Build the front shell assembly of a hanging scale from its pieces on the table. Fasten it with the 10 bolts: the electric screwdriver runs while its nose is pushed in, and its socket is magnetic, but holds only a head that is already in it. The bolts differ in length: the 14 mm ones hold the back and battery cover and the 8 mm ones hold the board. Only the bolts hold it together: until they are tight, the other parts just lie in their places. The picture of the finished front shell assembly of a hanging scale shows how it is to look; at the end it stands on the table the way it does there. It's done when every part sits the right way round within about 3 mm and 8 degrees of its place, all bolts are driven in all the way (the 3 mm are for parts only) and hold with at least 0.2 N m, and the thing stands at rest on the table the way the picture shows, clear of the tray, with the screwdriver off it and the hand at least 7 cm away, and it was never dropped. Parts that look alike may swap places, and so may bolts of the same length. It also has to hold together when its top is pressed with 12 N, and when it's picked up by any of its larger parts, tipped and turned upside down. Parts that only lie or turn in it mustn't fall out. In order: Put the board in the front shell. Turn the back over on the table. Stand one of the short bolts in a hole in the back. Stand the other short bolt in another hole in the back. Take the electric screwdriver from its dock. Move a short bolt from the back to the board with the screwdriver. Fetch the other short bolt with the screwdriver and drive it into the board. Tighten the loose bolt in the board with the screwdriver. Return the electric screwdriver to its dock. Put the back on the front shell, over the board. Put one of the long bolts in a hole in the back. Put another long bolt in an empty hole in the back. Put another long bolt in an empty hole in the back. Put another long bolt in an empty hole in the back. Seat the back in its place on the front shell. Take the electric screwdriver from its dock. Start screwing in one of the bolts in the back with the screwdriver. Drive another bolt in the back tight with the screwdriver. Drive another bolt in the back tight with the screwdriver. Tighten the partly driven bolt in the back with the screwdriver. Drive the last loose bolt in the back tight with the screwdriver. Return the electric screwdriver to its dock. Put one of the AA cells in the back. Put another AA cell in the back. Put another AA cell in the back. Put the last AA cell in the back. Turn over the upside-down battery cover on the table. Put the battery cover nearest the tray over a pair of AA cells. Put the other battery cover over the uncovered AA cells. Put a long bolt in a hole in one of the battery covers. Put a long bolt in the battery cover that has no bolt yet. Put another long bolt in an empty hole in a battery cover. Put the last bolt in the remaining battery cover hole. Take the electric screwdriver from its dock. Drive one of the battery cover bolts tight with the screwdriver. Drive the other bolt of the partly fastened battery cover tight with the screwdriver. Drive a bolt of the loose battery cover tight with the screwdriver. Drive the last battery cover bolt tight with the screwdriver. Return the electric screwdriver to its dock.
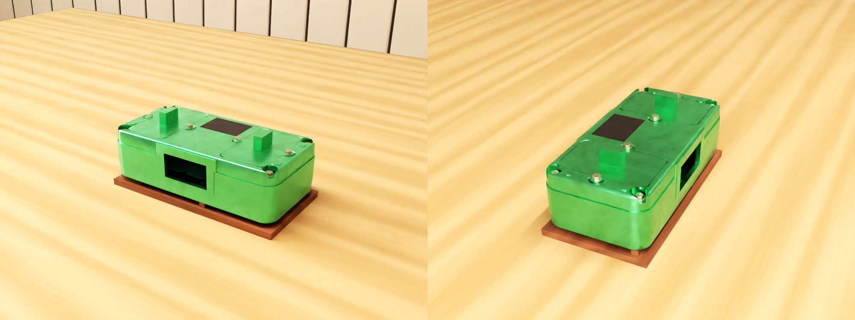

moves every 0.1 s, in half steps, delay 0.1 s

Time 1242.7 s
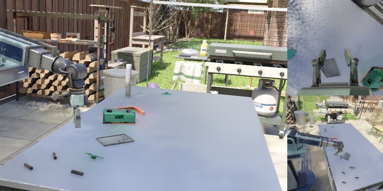C513 R432622610502600501469500595055e411560622

R427514397498494499500
R435510410500494500500
R445508424499494502500
R457506442
R467504456
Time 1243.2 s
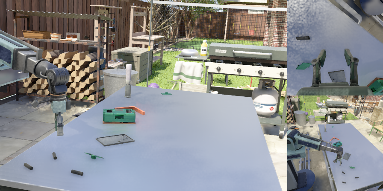C513 R418624591502600500464501593055e399562606

R476502467500498500500
R482502476500498500500
R488502485
R492502490
hold
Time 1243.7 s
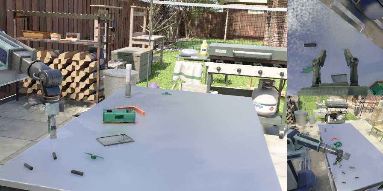C513 R413625584502600500463501593055e395563600

hold
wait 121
R501500498
R503500492
R505500482
R511502466
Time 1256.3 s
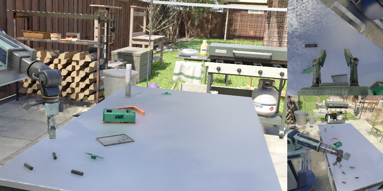C513 R413625584502600500463501593055e394563599

R516504448
R523508431
R526510419499502502500
R527514417
R525518427
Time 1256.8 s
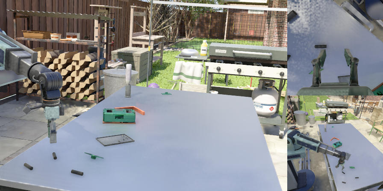C513 R417626573502600500463501593055e399564589

R517526446
R512532467
R507534483
R503532492
R501528498
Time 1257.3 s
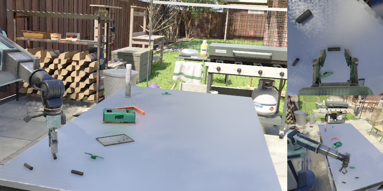C513 R421631562501600500463501593055e404569579

R500522500
R500516500
R500510500
hold
hold
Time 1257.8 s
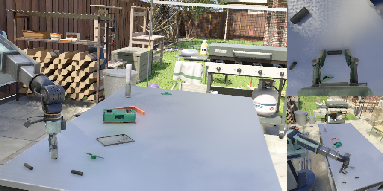C513 R421636562501600499463501593055e404573578

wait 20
R500502500
R500502500500500500484
hold
hold
hold
hold
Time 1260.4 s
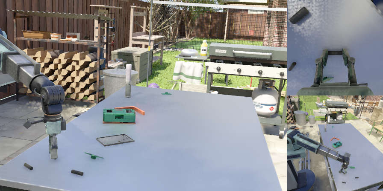C513 R421636562501600499463501593043e404573578

hold
R500500500500500500495
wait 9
R500498500
R500488500
R502476501
R502462504
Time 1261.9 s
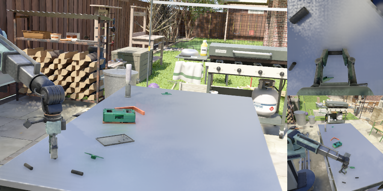C513 R421636562501600499463501593043e404573578

R506454516500502500500
R513456535
R522460561500504500500
R530464588500506500500
R537468610500508500500
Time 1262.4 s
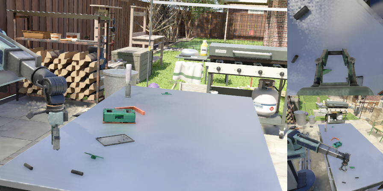C513 R423628567501600499464501593043e405566583

R541472622500508500500
R544474628500508500500
R544476631501506498500
R543476633501506498500
R543480633501508498500
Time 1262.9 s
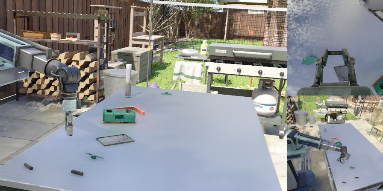C513 R431621591501600499470502595043e411560605

R543480633500508500500
R545482634502508501500
R545480634502508501500
R546482635
R546482635501508498500
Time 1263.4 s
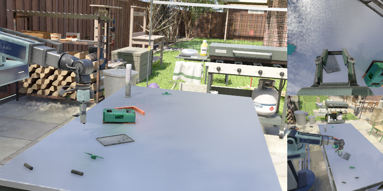C513 R440617620501600499475501597043e417557629

R546482635501508498500
R546482635501508498500
R546484632502508501500
R546486632502508501500
R546486632502508501500
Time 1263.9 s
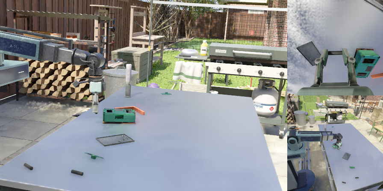C513 R449613648501600499480501598043e425554652

R547488631500506500500
R545492627500506500500
R541498617501506498500
R534504600503506499500
R525512577
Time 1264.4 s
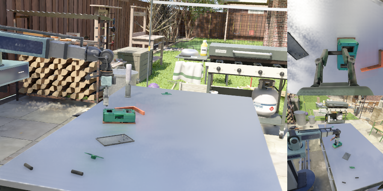C513 R458611675501600499485501599043e434552675

R516522552
R509528530500502500500
R505528513
R502524504
R502518501
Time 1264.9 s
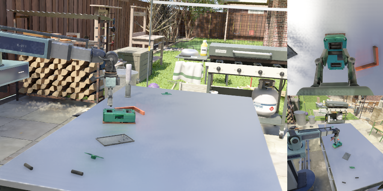C513 R462615687501600500488501599043e438555684

R500512500
hold
hold
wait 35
R500504500
R501512498
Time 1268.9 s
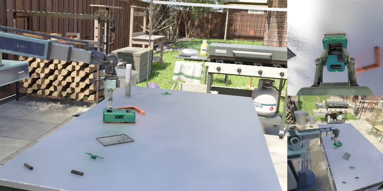C513 R462618687501600500488501599043e438558684

R501518498
R499522497
R498520499
R500518500
R500514500
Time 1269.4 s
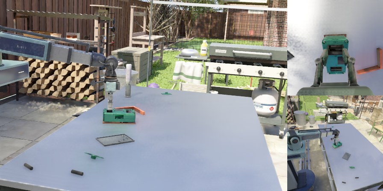C513 R462621686501600500488501599043e438560684

hold
R500504500
R501502503
hold
hold
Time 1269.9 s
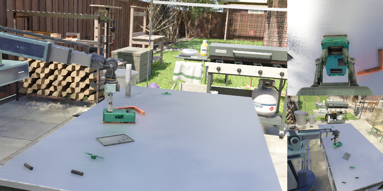C513 R462623687501600500488501599043e438562684

R500502500
R500504500
R500506500
hold
hold
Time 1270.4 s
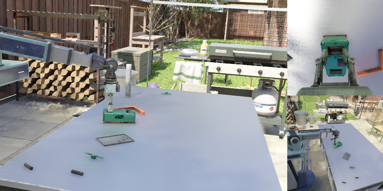C513 R462624687501600500488501599043e438562684

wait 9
R500500500500500500515
R500500500500500500505
hold
hold
hold
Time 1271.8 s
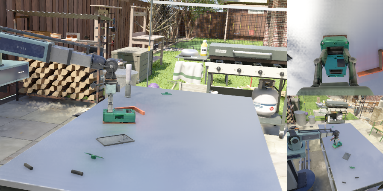C513 R462624687501600500488501599048e438563684

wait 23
R500494500
R500486500
R499472497
R499462494500498500508
R495460482500496500500
R490466464500492500500
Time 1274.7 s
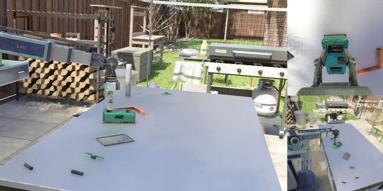C513 R462620686501600500488501599048e438559684

R485478439500488500500
R481488414500484500500
R475496394500480500500
R472500380500476500500
R470502373500474500500
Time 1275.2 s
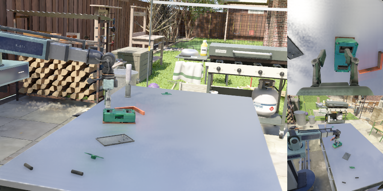C513 R459615673501600500479501598056e435555673

R469504371500472500500
R468506369500472500500
R468508369500474500500
R470510369498474499500
R470510369498474499500
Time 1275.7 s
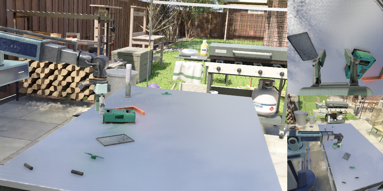C513 R453616646501600500460500592056e429556650

R470510369498474499500
R470508369500474500500
R471508367499474502500
R471508367499474502500
R470510369497472501500
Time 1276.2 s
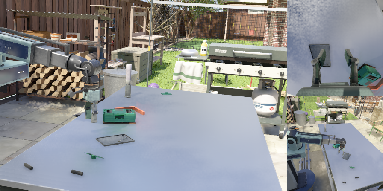C513 R447618618502600500443501582056e424558627

R469512368498472499500
R469512368500474500500
R470512366500474500500
R469510368500474500500
R467510367498474499500
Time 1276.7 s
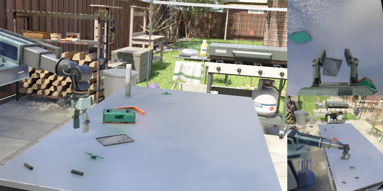C513 R441621590502600500428501570056e420560603

R467510367497474501500
R467512367499474502500
R468512369499474502500
R469512375500474500500
R471510389500478500500
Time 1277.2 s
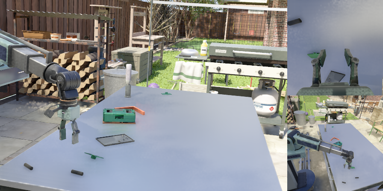C513 R434623562502600500416501555056e416562578

R476508404500480500500
R481506424499484502500
R484506441497488501500
R489504459498492499500
R493504471
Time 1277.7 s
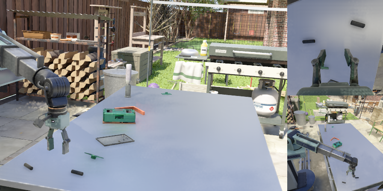C513 R430625542501600500409501542056e413564560

R496502481500496500500
R498502489
hold
R499500497
hold
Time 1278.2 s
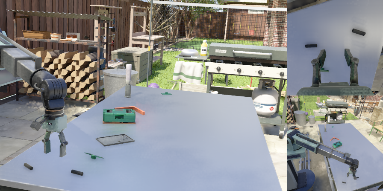C513 R428625538502600500408502540056e412564556

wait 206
R507500497
R513500495
R529502489
R544504484
R563506478
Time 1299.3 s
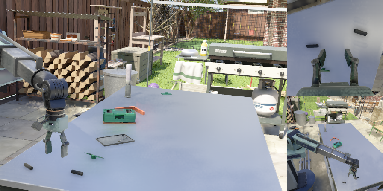C513 R430625537502600500408502540056e414564555

R578510471
R580514467
R575518468
R558524479
R541532486
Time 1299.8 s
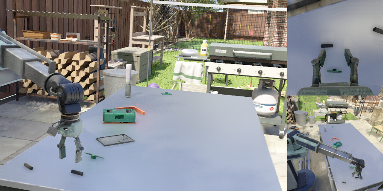C513 R445627532501600500408501540056e428567549

R522534493
R509534497
R503528499
R500522500
R498516499
